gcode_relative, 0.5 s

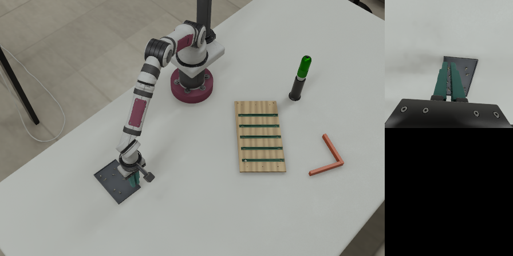R 183 -454 47, -3 -1 -100, -5 -100 1, 6. Camera 769 -769 1345, -39 39 -83, 71 71 0

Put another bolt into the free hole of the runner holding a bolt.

G91 G1 X36.6 Y50.7 Z7.5 A0.1 B-8.3 C39.1 S0.0
